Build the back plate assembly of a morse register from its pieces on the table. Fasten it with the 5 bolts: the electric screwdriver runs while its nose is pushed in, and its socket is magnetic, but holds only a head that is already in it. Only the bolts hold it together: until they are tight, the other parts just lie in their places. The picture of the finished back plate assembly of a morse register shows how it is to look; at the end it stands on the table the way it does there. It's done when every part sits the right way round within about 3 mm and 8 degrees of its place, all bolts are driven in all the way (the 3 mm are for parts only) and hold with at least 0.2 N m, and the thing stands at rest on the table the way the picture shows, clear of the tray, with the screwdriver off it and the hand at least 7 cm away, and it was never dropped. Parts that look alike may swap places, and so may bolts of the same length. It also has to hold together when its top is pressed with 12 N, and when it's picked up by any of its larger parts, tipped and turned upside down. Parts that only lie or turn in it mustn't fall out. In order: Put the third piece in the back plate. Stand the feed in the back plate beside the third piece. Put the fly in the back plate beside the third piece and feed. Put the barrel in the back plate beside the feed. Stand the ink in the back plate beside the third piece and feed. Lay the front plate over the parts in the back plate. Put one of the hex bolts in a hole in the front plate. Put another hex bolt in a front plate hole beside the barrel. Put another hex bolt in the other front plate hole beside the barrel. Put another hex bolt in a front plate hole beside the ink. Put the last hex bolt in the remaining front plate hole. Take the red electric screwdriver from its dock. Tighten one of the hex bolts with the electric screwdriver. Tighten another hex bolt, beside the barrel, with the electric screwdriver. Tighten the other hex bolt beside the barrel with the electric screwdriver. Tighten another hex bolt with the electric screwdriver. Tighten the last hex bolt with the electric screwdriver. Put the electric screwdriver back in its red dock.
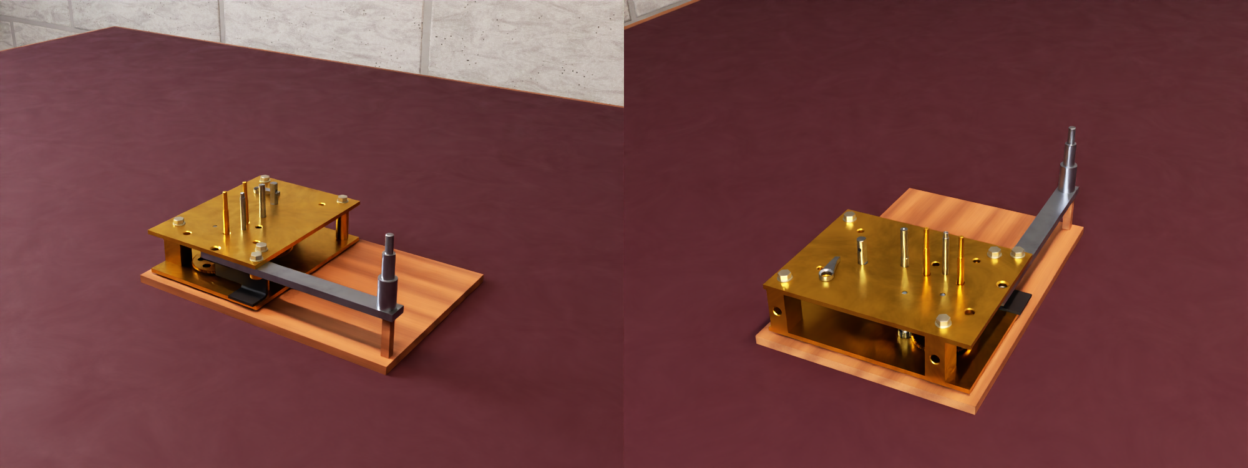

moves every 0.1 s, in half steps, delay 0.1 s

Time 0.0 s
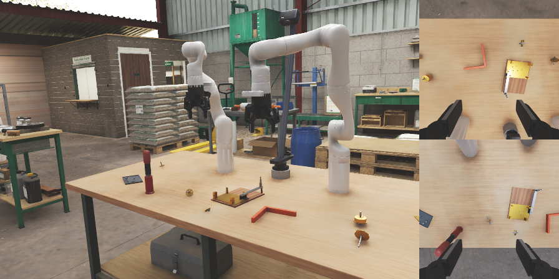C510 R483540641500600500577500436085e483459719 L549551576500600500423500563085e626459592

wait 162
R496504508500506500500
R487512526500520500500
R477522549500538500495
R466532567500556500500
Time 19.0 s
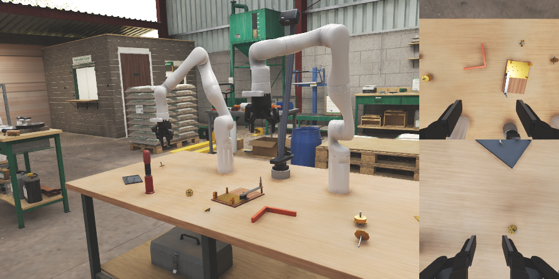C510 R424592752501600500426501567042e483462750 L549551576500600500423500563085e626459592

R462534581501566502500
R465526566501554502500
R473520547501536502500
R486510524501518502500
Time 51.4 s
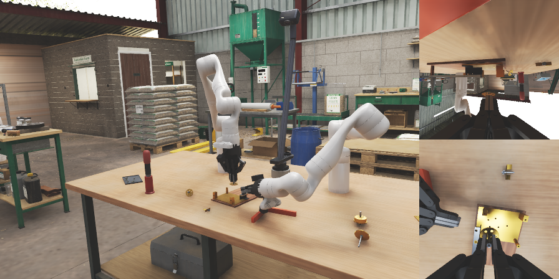C510 R520603597502600499420502561007e499478659 L530610580451528582414500449000e629536518

hold
L500500500
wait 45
L500492500
L500478500
L502460499497500500500
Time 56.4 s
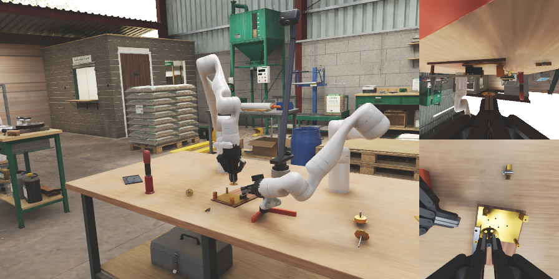C510 R520603597502600499420502561007e499478659 L530609580451528582414500449000e629536518

L505446496496500498500
L517442486485500491500
L533448471467500480500
L546458459453500473500
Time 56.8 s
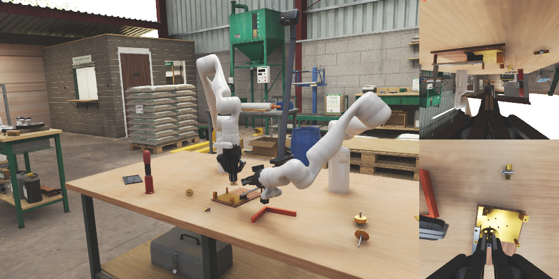C510 R520603597502600499420502561007e499478659 L532598578452537580414500449000e632515525

L551472455448500470500
L554482455446502466500
L555482454444502465500
L557482453443500466500
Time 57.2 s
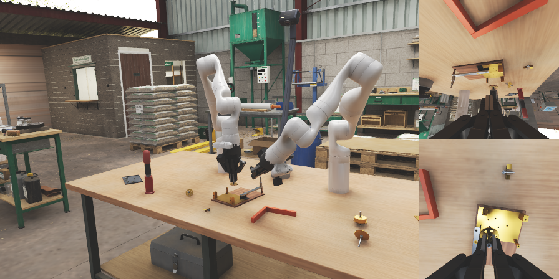C510 R520603597502600499420502561007e499478659 L543592569465573559414500449000e630484547

L558482447444500468500
R500500500498500501500 L559480449446502466500
L558478447444502465500
L549480456448500470500
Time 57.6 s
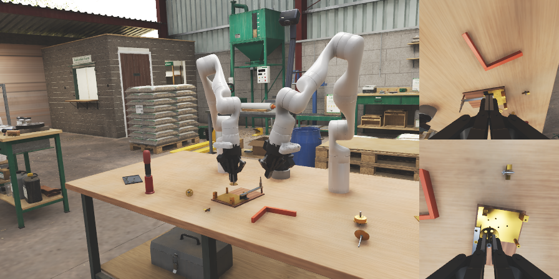C510 R520603597502600499420502561007e499478659 L554589559482594530414500449000e627470565

L540486463457500475500
L525492477472500484500
L510496490
hold
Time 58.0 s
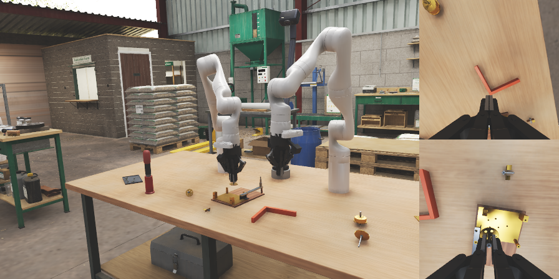C510 R520603597502600499420502561007e500478659 L563586552498600502414499449000e623463581

hold
hold
hold
hold
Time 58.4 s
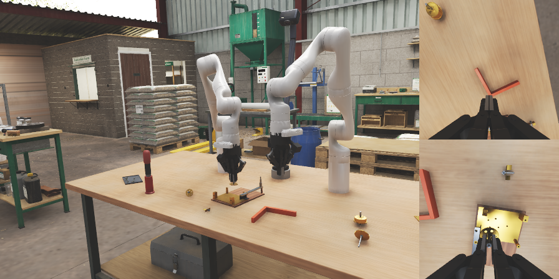C510 R520603597502600499420502561007e500478659 L563585552499600500414500449000e622463582

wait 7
R500508500502500499500
R498524497503502498500
R498544494505504496500
R498558491506504495500
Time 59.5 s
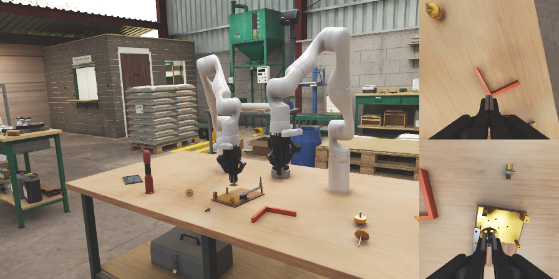C510 R520606596503600500421502561007e499481656 L563585552499600500414500449000e622463582

R500558490505504496500
R498550491503502498500e488536469
R502532493
R500522497
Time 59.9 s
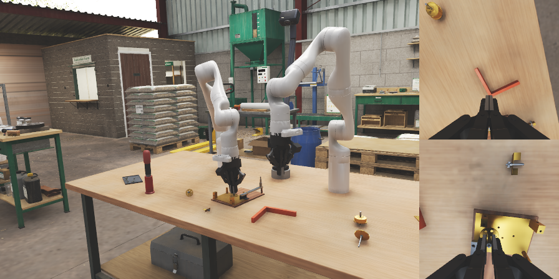C510 R520617594505600504422502563007e496488649 L563585552499600500414500449000e622463582

R502510496
hold
hold
hold
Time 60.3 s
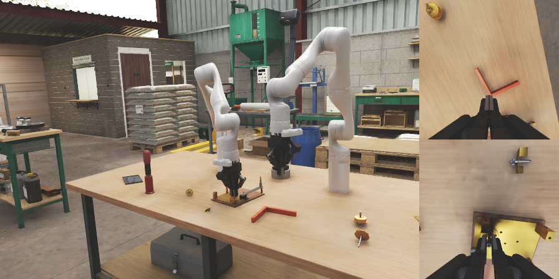C510 R520619594505600503422502563007e497489648 L563585552499600500414500449000e622463582

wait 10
R498502501
R498504501500502500500
R500506503500508500500
R500506503500516500500
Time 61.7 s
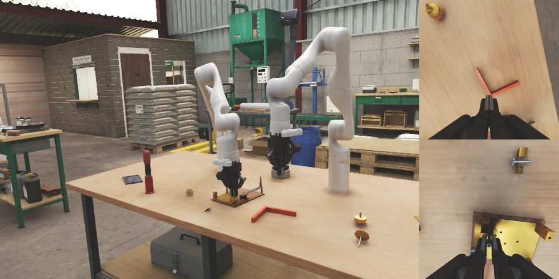C510 R520620594505600503423502564007e497489648 L563585552499600500414500449000e622463582

R501504502500520500500
R501504502500520500500
R500504503502518499500
R500506503502514499500
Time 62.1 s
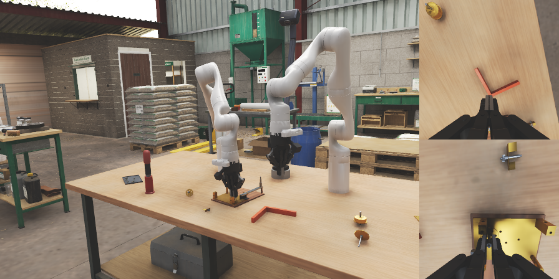C510 R520620594506600502432502574007e498488649 L563585552499600500414500449000e622463582

R500506503501508502500
R500506503501504502500
hold
hold
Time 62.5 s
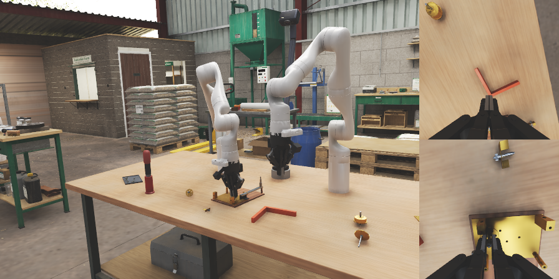C510 R520620594505600502436502577007e499488649 L563585552499600500414500449000e622463582

hold
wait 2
R500504503500494500500
R500502503500486500500
R500500503500476500500
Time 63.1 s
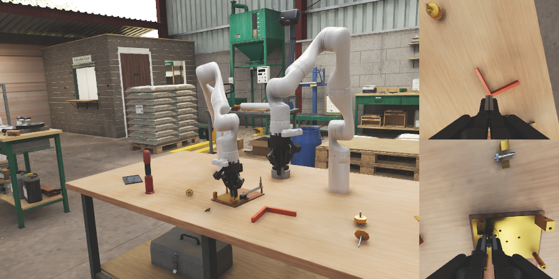C510 R520620595506600502433502574007e498488649 L563585552499600500414500449000e622463582

R501496502502472499500
R502496499500480500500
hold
R503502500500506500500
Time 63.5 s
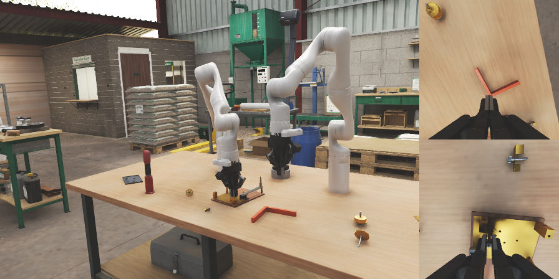C510 R520620595505600503424502564007e497489648 L563585552499600500414500449000e622463582

R501502502500514500500
R500502500500518500500
R500502500500520500500
R498504501500518500500
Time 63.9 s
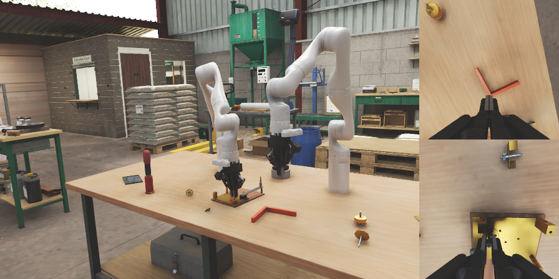C510 R520620595506600503432502573007e498488649 L563585552499600500414500449000e622463582

R501504502500512500500
R501502502500506500500
R501500502
hold
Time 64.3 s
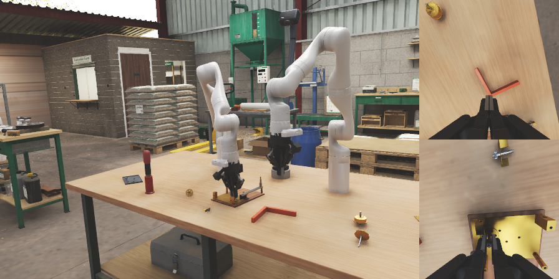C510 R520621595506600502436502577007e499488649 L563585552499600500414500449000e622463582

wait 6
R500502500
R499502498
hold
hold
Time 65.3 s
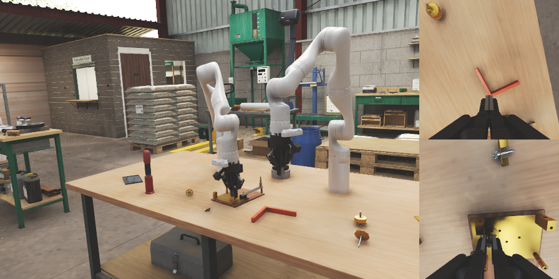C510 R520621595506600502436502577007e499488648 L563585552499600500414500449000e622463582

hold
hold
hold
hold
R500502500500500500514
R500502500500500500508
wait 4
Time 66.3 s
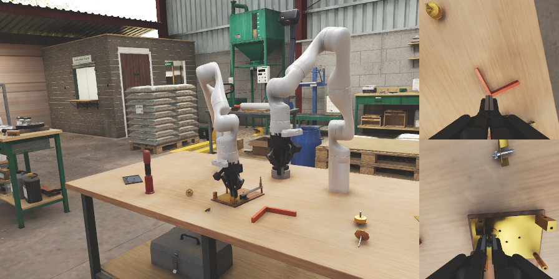C510 R520621595506600502436502577013e499488648 L563585552499600500414500449000e622463582

hold
R500498500
hold
hold
R500496500
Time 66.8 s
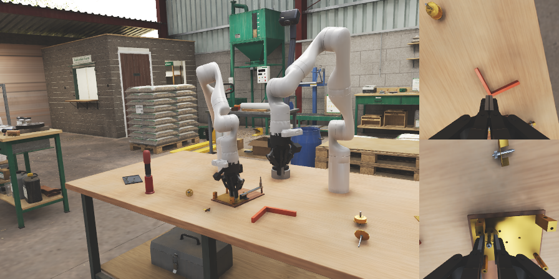C510 R520621595506600502436502577016e499488648 L563585552499600500414500449000e622463582

R498486501
R499472498
R498462497
R499456498
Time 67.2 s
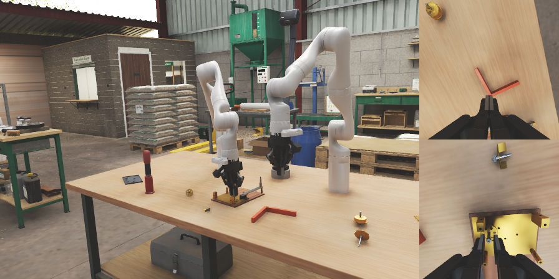C510 R520616595506600502436502577016e499486651 L563585552499600500414500449000e622463582

R502452499
R503458500500500500540e496484518
R503466500500500500540
R500478500503500500540
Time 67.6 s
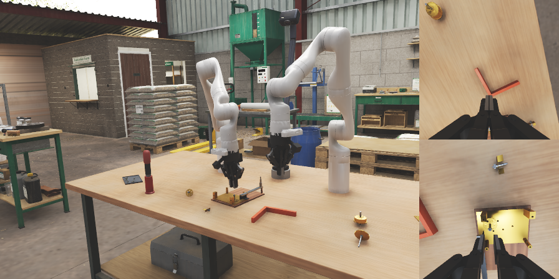C510 R520607595506600502436502577018e499482655 L563585552499600500414500449000e622463582

R502490499502500499539
R502498499500500500500
hold
R500500500
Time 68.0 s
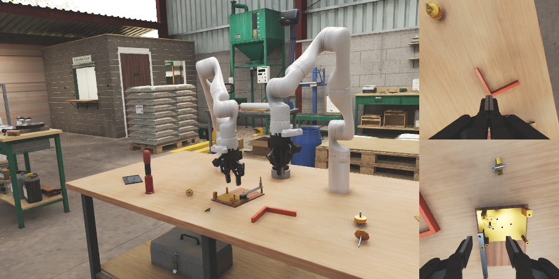C510 R520606594506600502436502577057e499482655 L563585552499600500414500449000e622463582

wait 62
R500504500500504500490
R500510500498512504500
R503520500497522505473
R506526501495528507500
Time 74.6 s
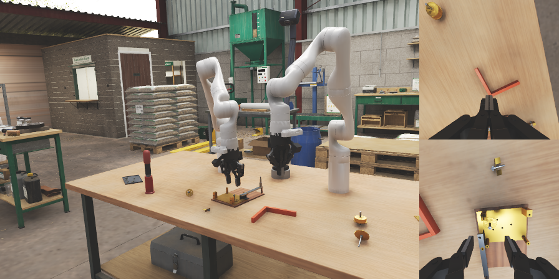C510 R520608595504600502441501581039e501481655 L563585552499600500414500449000e622463582

R501532502495532509487
R502536503495530509500
R500534503495522507500
R498532501
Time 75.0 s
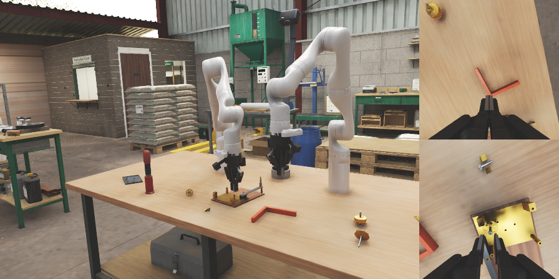C510 R521615595499600498460502591016e508482653 L563585552499600500414500449000e622463581

R500526500
R501520502501500502500
R501512502
R500506500500500500500
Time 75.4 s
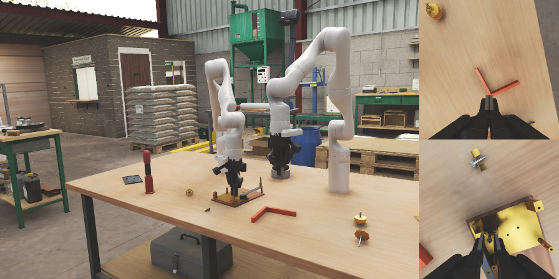C510 R521620595498600497462501592016e509484651 L563585552499600500414500449000e622463582

hold
hold
hold
R500500500500500500484
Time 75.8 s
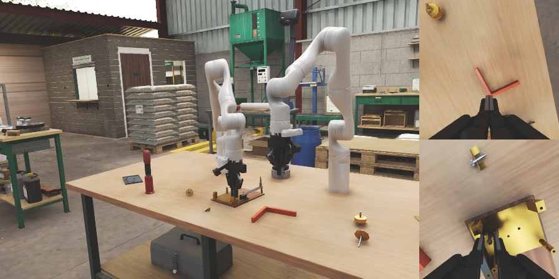C510 R521620595498600497462502592016e509484651 L563585552499600500414500449000e622463582

hold
hold
hold
hold
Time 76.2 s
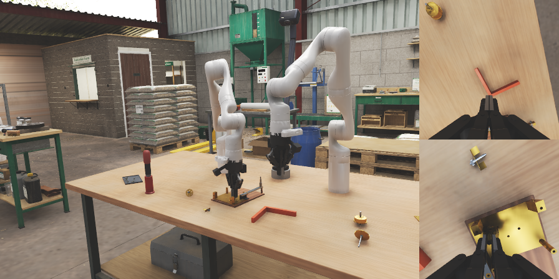C510 R521620595498600497462502592007e509484651 L563585552499600500414500449000e622463582

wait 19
R500500500500496500500
R501500502500486500500
R501500502502474499500
R501500502502462499500
R500500500502456499500
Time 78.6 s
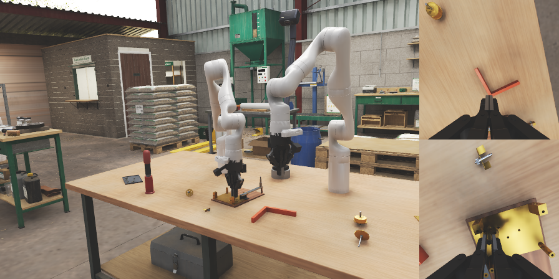C510 R521620595498600497450501587007e506484651 L563585552499600500414500449000e622463582

R503502500502454499500
R503502500503454500500
R503502500503454500500e473510495
R503502500502454499500
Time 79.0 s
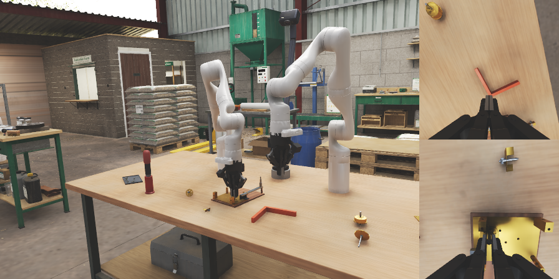C510 R521620595498600498424500565007e502486650 L563585552499600500414499449000e622463582

R500502500502454499500
R502502499502454499500
R502502499502454499500
R502502499502458499500
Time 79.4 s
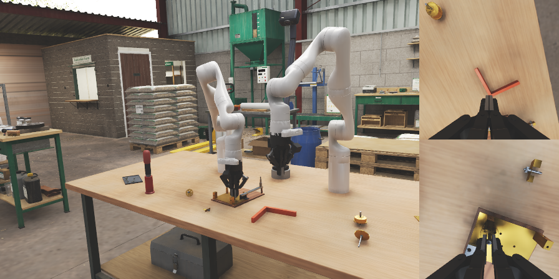C510 R521620595499600499408499540007e498487649 L563585552499600500414499449000e622463582

R502502499500466497500
R502504499500476497500
hold
hold
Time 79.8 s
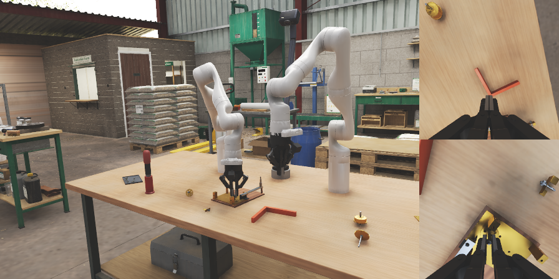C510 R521620595500600500401500514007e495489649 L563585552499600500414499449000e622463582

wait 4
R502502499500500500514
R502502499500500500508
hold
hold
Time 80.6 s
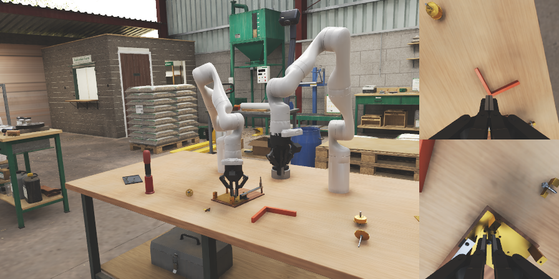C510 R521620595500600501401500514009e495489648 L563585552499600500414500449000e622463582

hold
hold
R500496500
R500486500
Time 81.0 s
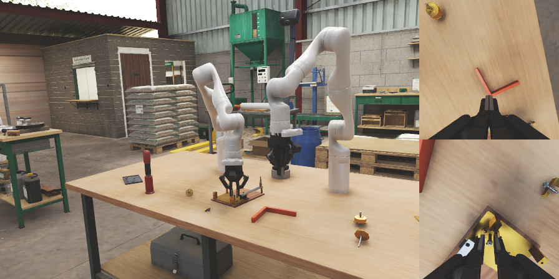C510 R521620595500600500401500514016e495489648 L563585552499600500414500449000e622463582

R501474502
R498462501
R498454501
R497450500
